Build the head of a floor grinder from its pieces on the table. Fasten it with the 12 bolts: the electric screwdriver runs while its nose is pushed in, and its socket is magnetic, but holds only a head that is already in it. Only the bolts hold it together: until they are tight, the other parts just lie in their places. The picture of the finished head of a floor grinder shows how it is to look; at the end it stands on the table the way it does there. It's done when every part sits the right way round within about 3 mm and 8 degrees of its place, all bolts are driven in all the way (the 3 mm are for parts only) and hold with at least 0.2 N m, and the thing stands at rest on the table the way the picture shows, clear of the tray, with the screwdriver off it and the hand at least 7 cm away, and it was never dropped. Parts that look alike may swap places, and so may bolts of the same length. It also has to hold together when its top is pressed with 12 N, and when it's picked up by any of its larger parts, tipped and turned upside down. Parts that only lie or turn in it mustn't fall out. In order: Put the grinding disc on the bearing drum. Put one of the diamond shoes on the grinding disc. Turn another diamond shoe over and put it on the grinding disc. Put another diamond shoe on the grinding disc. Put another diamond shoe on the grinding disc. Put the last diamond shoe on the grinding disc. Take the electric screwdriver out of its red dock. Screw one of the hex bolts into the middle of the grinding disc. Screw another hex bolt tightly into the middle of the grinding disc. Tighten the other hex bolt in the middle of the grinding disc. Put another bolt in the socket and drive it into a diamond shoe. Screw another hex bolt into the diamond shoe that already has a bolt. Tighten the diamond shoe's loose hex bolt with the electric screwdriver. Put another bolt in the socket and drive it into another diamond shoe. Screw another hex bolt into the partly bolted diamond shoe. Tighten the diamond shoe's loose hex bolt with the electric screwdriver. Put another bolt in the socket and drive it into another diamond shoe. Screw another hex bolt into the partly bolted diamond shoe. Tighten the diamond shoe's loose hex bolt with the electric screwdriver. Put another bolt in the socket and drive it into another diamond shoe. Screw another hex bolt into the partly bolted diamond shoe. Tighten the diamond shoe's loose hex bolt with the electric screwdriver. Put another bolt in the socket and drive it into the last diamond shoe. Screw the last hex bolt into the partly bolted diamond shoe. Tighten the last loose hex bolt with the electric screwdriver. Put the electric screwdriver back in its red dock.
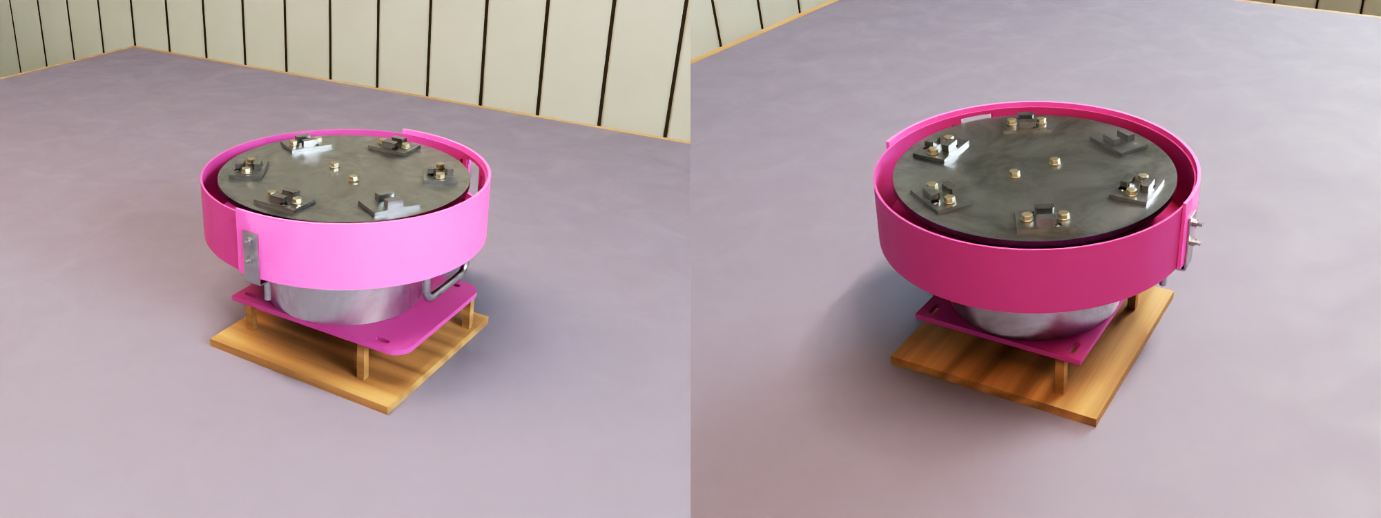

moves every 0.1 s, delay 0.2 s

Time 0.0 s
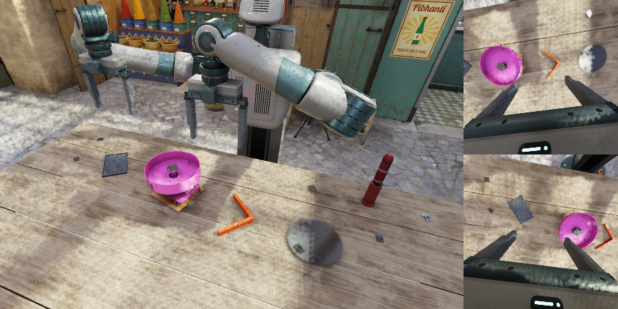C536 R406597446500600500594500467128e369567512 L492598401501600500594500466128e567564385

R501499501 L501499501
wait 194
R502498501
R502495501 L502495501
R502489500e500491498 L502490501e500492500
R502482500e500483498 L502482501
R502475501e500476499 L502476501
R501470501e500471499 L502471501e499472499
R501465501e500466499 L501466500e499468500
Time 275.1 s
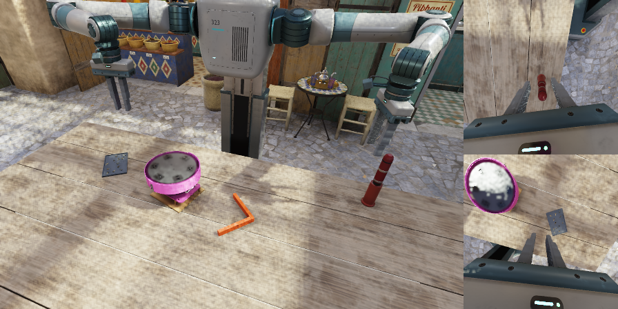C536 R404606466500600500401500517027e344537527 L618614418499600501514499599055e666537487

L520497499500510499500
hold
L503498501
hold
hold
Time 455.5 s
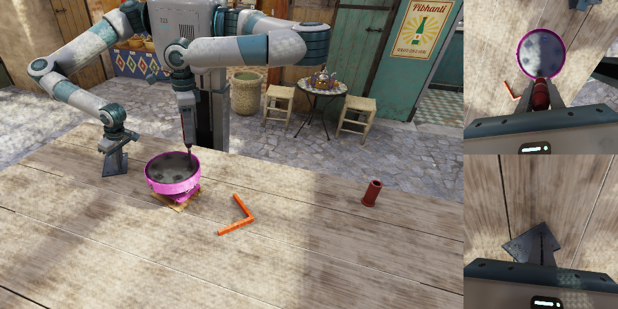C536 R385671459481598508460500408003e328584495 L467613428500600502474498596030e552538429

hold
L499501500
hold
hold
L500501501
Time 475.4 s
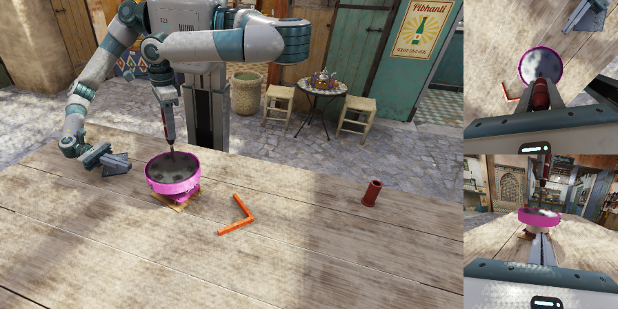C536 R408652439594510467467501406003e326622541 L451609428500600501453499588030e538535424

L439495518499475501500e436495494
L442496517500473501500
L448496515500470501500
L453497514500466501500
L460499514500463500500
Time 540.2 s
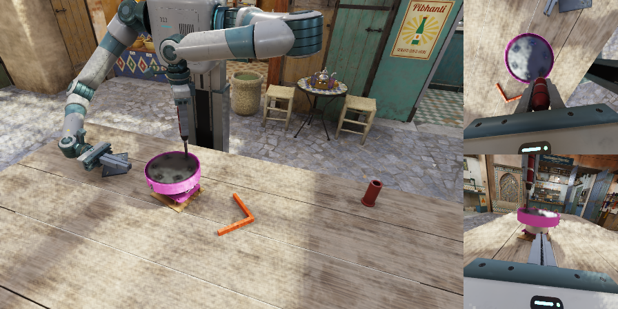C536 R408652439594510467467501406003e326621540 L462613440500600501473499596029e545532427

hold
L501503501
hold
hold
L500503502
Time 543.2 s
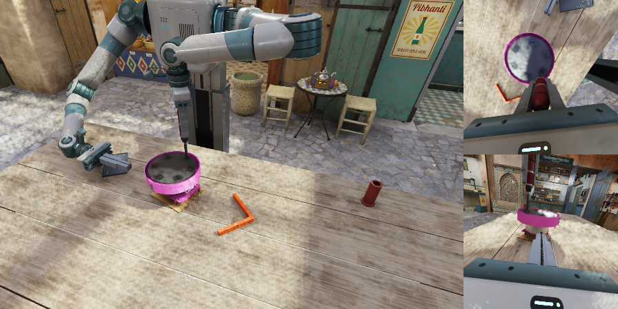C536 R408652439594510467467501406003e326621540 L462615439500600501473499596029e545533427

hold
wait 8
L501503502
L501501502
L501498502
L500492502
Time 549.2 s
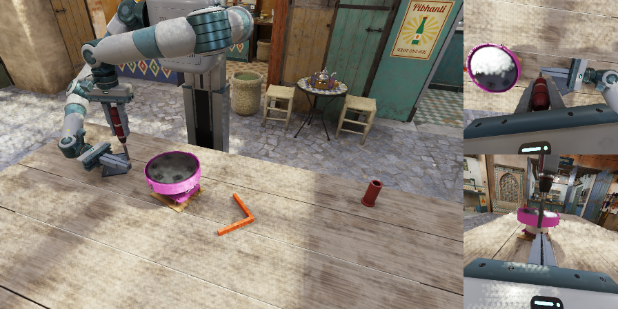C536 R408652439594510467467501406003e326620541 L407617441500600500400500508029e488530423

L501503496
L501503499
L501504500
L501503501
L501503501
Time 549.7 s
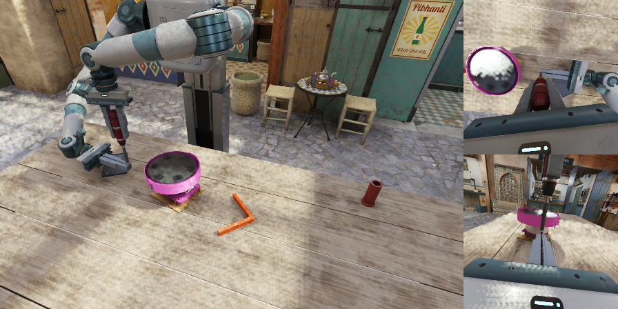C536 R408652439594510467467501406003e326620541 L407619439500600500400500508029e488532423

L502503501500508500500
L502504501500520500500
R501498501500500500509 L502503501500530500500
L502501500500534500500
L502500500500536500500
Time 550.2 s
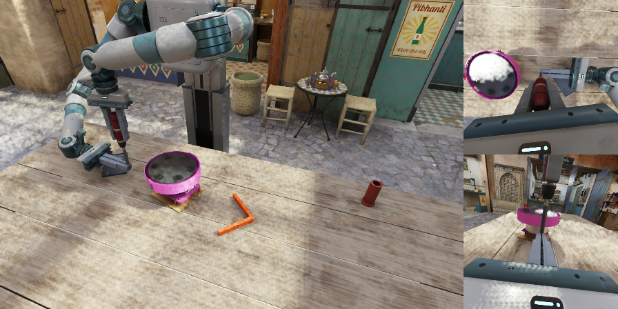C536 R408652439594510467467501406003e326620541 L407621439500600500402500520029e488533423

L502500501500536500500
L502500501500536500500e500502500
L502500501500536500500
L501498500500537500500
L501498500500537500500
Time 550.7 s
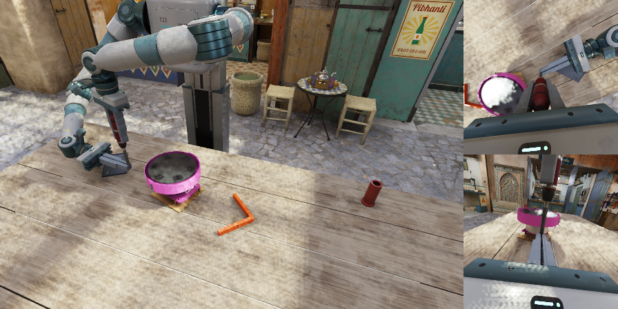C536 R408652439594510467467501406003e326620541 L407621439500600501424499565029e489534422

L501498500500537501500
L501499501500536501500
L501499501500536501500
L501499501500536500500e499501500
L501499501500537500500
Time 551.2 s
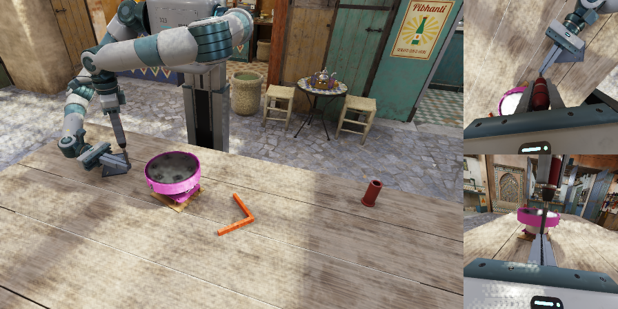C536 R407652439594510467467501406003e326621541 L407621439500600501467499595029e489535422

L501499501500537500500
L501499501500537500500
L501499500500536500500
L501498500500536500500
L501498500500536500500
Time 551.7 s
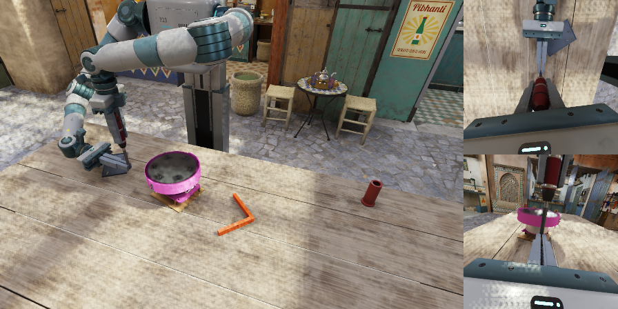C536 R408652439594510467467501406003e326620541 L407621439501600501519499598029e488536422

L501498501500537500500
L501499501500536500500
L501499501500528500500
L501499501501517500500
hold
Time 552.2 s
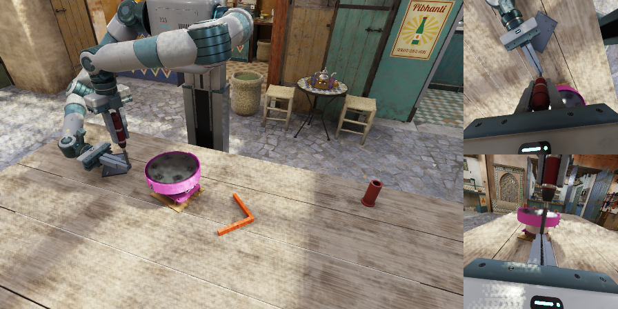C536 R408652439594510467467501406003e326620541 L407621438501600501565499576029e488537422

hold
hold
hold
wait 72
R501499500500500500515
R501499500500500500506 L501497501
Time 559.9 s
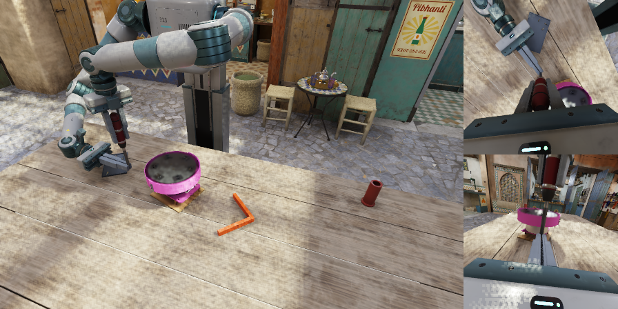C536 R408652439594510467467501406003e326620541 L407621438501600501572499569029e488537422

R497500502501500501500 L502495501500499500500e500496500
R490501506504500502503 L503490501500498500500
R482503511510500505500 L507483500500493500500
R477505516517500508500 L513476499500487500500
R477506520525500512500 L522470497500477500500
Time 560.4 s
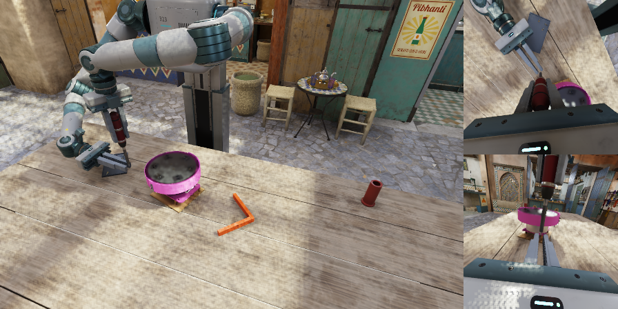C536 R406652439594512467467503406012e325619541 L407620438501600501571498570029e488536422

R482506524532501515500 L531466495500468500500
R487507526536503518497 L539467496500462500500
R490507528538505520509 L546471501500459500500e545477501
R490507528538507521503 L553479507500458500500
R488506528537509522500 L559487514500459500500
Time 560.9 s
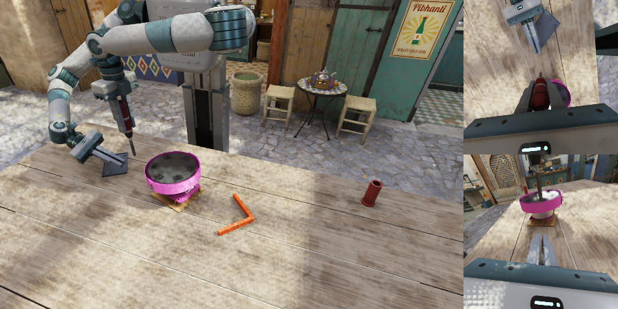C536 R398655448589540476462533414008e312604541 L418608437501600501540499592029e498529421

R488506529537511523497 L559494517500462500500
R488506529536513525500 L556500518500466500500
R488506529535514526506 L545505515501473499500
R488505529533515527500 L532509511501481499500
R488504529532516528500 L518510506501489499500
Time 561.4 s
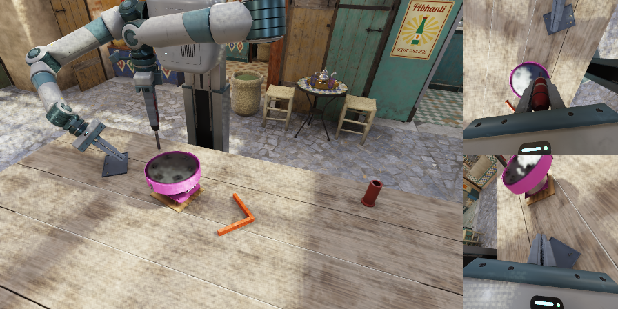C536 R394658460569572495438556445004e303583532 L440605441499600500486500599029e520523423

R487503529530517529497e513472459 L509510503
R486502529529518530500 L504507502
R487501529527518531508
R488502528524518531500
R490504525521516530497
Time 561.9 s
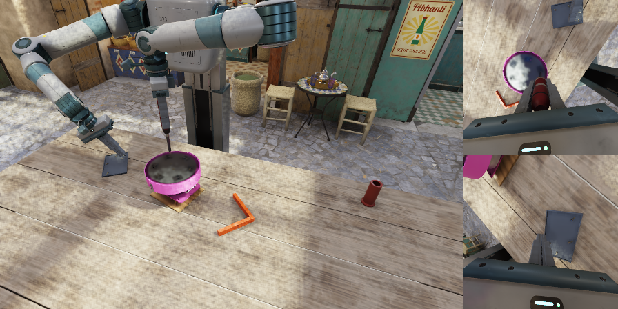C536 R388660473535591522408538491006e307569514 L447609443501600501473499596029e527525423

R492508520517514526500
R494512514513511520507
R496514510509507514500
R498513506505504509500
R500509504
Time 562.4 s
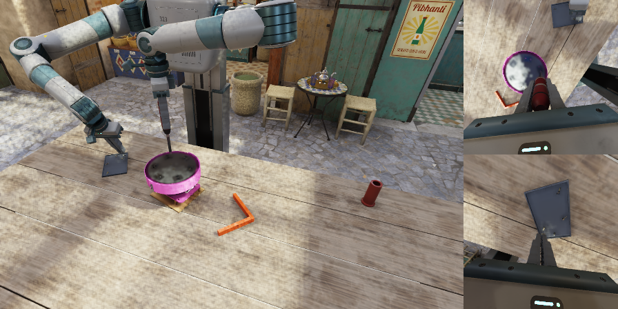C536 R384663480511592539401506513004e314568503 L447609443500600501473499596029e527525423

R500505502501501503500
hold
hold
R501499500
hold
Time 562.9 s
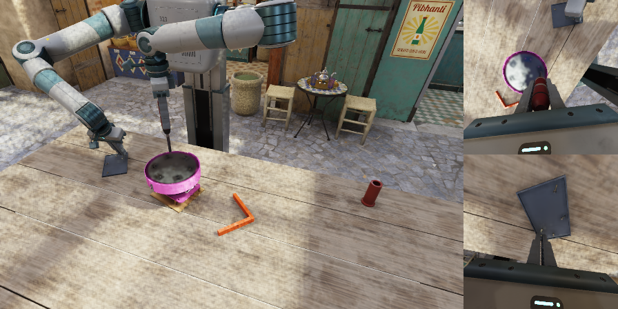C536 R384667481506591542401499516004e318570499 L447609443500600501473499596029e527525423

hold
hold
hold
hold
hold
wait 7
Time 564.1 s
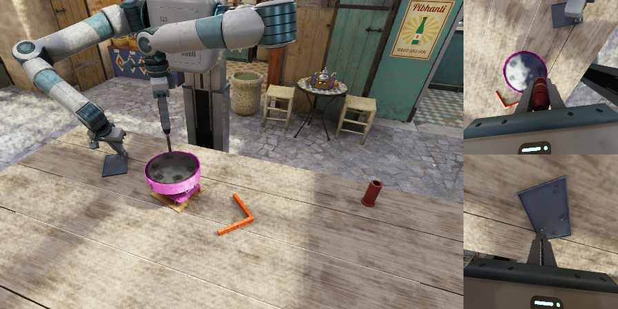C536 R384666480506591542401499516004e318570499 L447609443500600501473499596029e527525423

hold
hold
hold
hold
hold
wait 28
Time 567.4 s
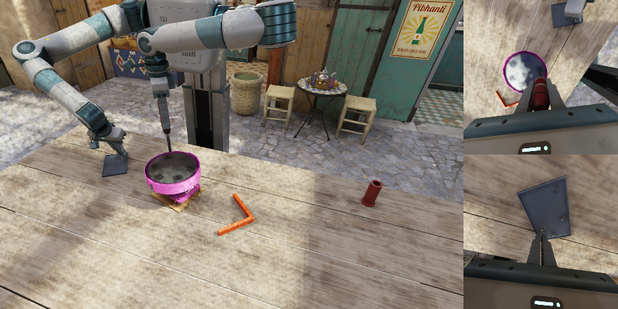C536 R384666480506591542401499516004e318570499 L447609443500600501473499596029e527525423

hold
hold
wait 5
R500500501500501500500 L500499501
R500502501500503500500 L499501500
R501504502500505500500 L499503500
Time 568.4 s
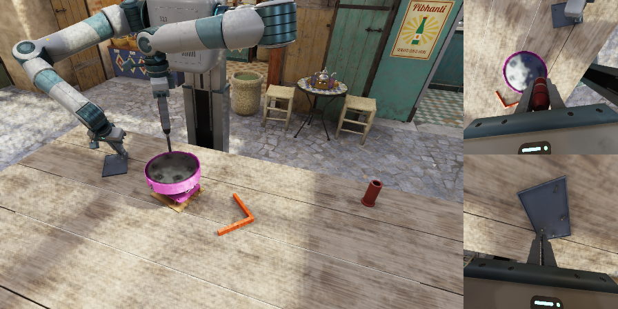C536 R384666480506591542401499516004e318570499 L447609443500600501473499596029e527525423

R501506502500506500500 L499503500
R501507501499506500500 L499503501
R501506501 L500503501
R500505501
R500503500 L501502501
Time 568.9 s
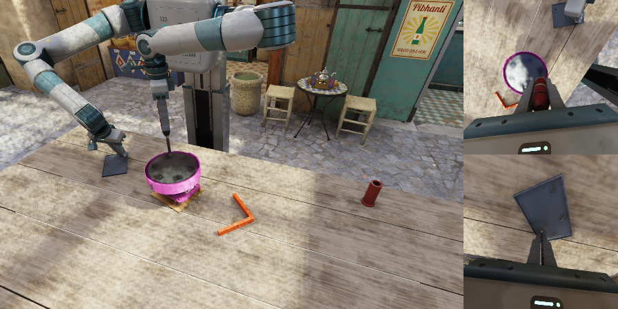C536 R384669481509591541403499523004e318571500 L446611443500600501473499596029e527526423

R500502498
R500500495 L501501502
R499500493497500501500e501496497
R498500491491500502500
R498501490486500503500
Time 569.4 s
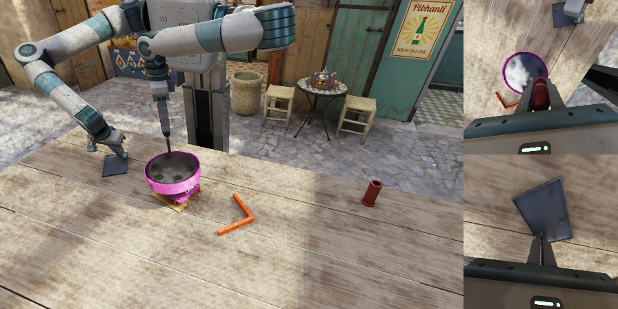C536 R384670480509591541403499524004e318572500 L446612443500600501473499596029e527527423

R497501490483500504500 L500500501500500500500
R498500492485500503500
R499499495489500502500
R501499498
R501499501
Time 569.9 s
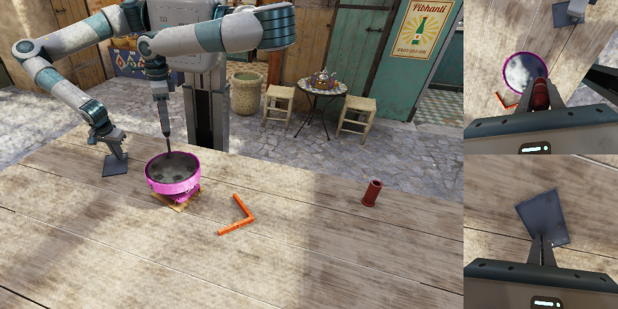C536 R383671476505597523403499524004e315570502 L446612443500600501473499596029e527527423

R501500502499500500505
hold
hold
hold
hold
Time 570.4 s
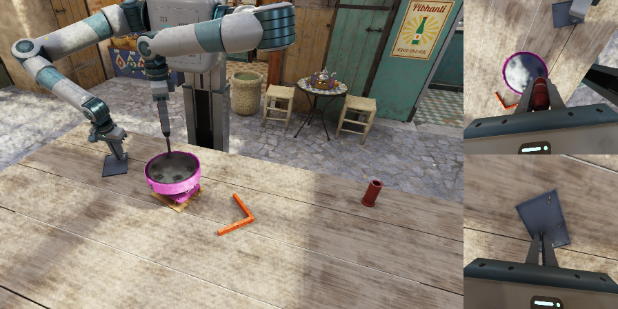C536 R383671476505598520403500524008e314570503 L446612443500600501473499596029e527527423

hold
R501500500
R501501500
hold
R500501501
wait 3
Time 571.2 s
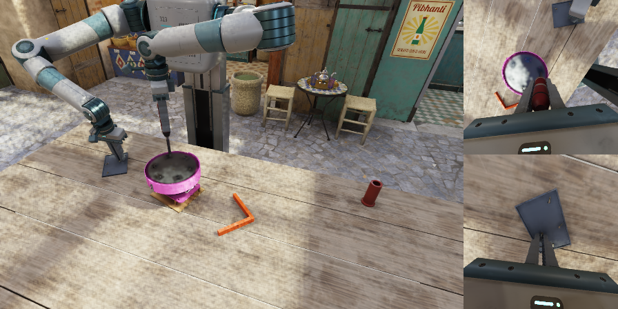C536 R383671475505598520403500524008e315570503 L446612443500600501473499596029e527527423

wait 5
R500500501
hold
R500499501 L500499502
L500499503
L499499503
hold
R500499501500500500497 L499498501
L499498500
L501498499
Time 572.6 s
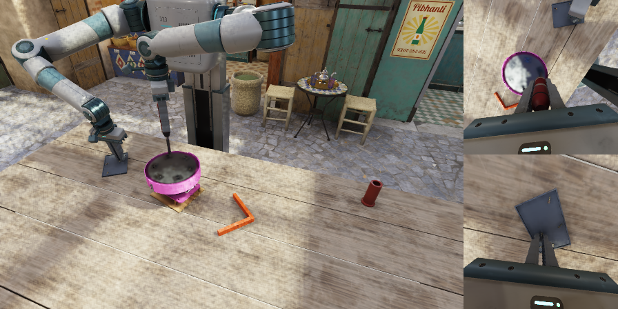C536 R383671475505598520403500524008e315570503 L446612443501600501473499596029e526527423

hold
L503498501
L502498502
R500499501500500500496 L501498503e500497500
L500499503
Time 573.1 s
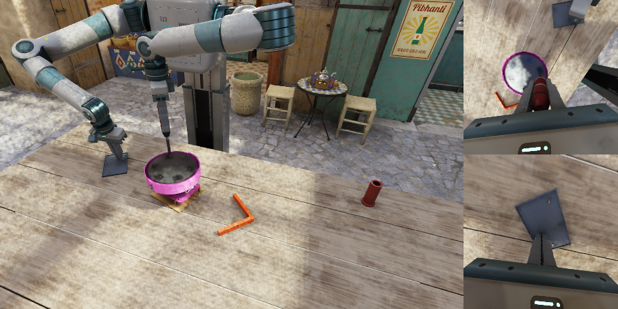C536 R383671475505598520403500524003e314570503 L446612443500600501473499596029e527527423

L499499503
R501499501500500500509 L499499501
hold
hold
R500499500500500500509 L501499501
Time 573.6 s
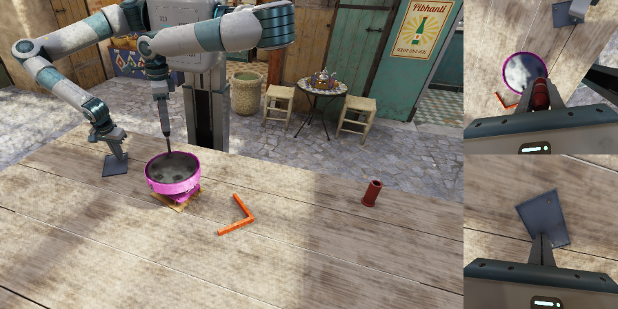C536 R383671476505598520403500524002e315570503 L446612443500600501473500596029e526526423

hold
L501500501
R500499501500500500509
hold
hold
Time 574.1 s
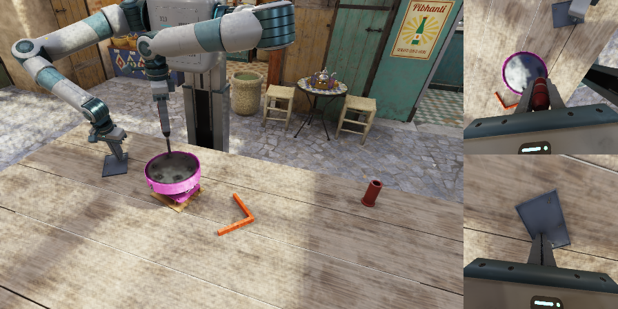C536 R383671475505598520403500524003e315570503 L446612443500600501473499596029e526526423

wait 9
L500499501
L500500501
L500501501
L501501501
hold
L500500500
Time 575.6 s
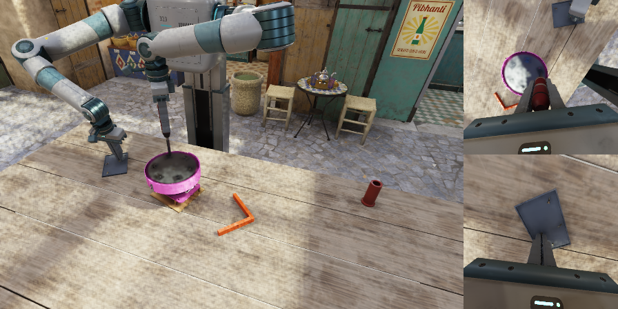C536 R383671475505598520403500524003e315570503 L446613443500600501473499596029e526527423

L501499500
L501499501
L501499502
L501499503
L500499503
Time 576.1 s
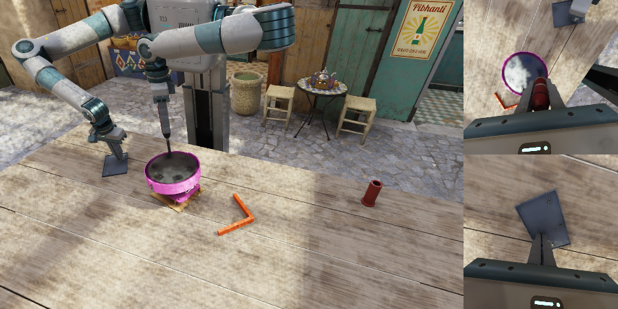C536 R383671475505598520403500524003e315570503 L446613443500600501473499596029e527527423

L499499502
L499499501
L500499500
hold
hold
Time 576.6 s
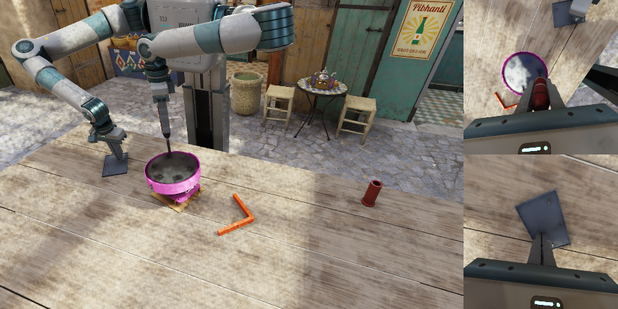C536 R383671475505598520403500524003e315570503 L446613443501600501473499596029e526527422

L500500501
hold
L500500502
hold
hold
hold
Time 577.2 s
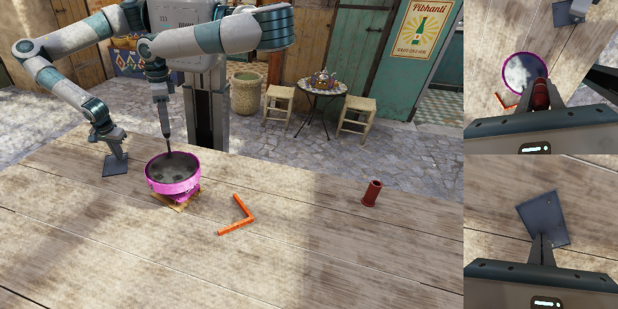C536 R383671475505598520403500524003e315570503 L446613443501600501473499596029e526527422

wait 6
L501500501
L501499501
hold
L501498500
hold
hold
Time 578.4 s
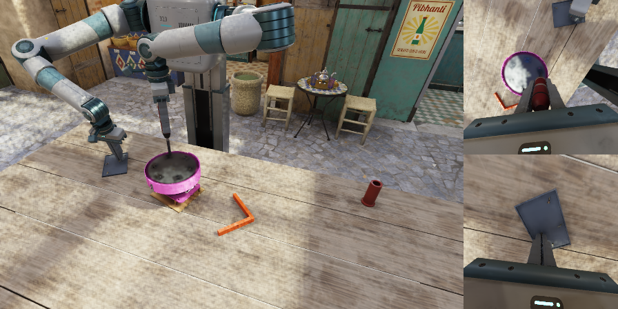C536 R383671475505598520403500524003e315570503 L446613443500600501473499596029e526527422

L501499501
hold
L501500501
hold
hold
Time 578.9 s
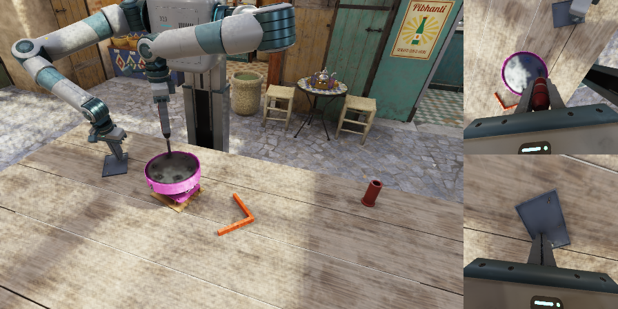C536 R383671475505598520403500524003e315570503 L446613443500600501473499596029e527527423

R501500501
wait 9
R500498501
R500495500 L501501501
R501491500499499499500
R503485498497496495500 L501502501
R505481496495492491500
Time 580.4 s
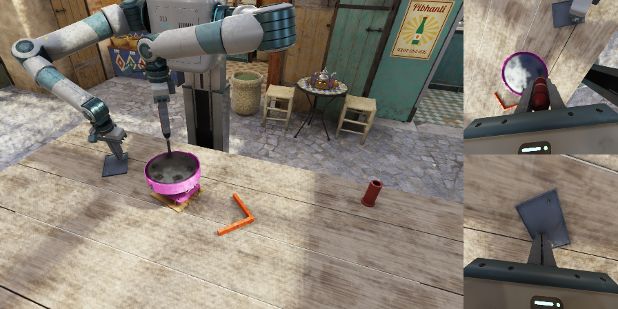C536 R383670475505598520403500524003e314569503 L446613443500600501473499596029e527528423

R508479491492487485500 L500502501
R512479487488483479500 L500503501
R515479482484479474500e477497533
R517480479480476472500
R518480477476475471500 L501503501
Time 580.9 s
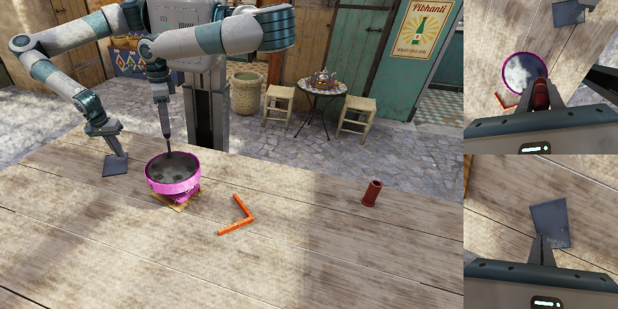C536 R386663472520597512402519507003e309567509 L446614443500600501473499596029e527528422

R518480477473476471500
R518479476471477472500
R517480476469479473500
R517482475468481475500
R515486475468483477500
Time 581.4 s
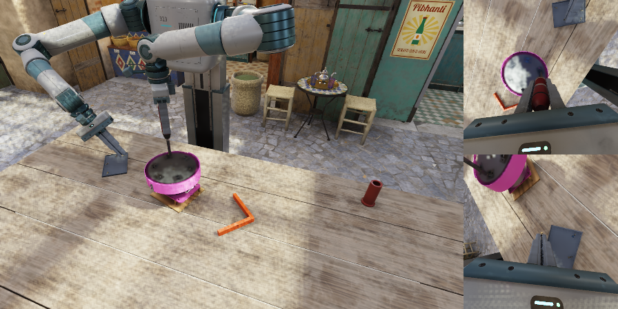C536 R394654462559580492425551458003e301571527 L446614443500600501473499596029e527528422

R514490474467485479500
R512493473465486480500 L501503501
R512495472463488480500
R512496471462490479500
R513498472462492480500
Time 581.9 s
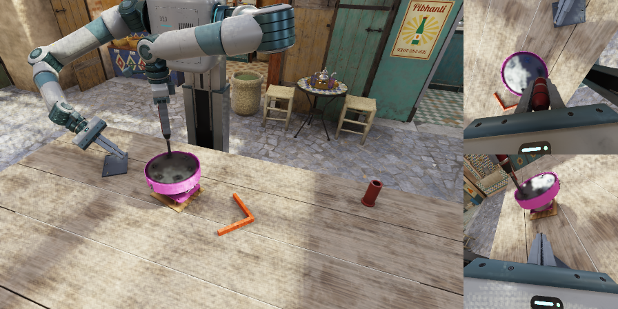C536 R399650452581554478451543424003e303585535 L446614443500600501473499596029e527528422

R514499474464495482500
R515501479470497486500
R516504484476499489500
R515505490484500493500
R513505494490500495500
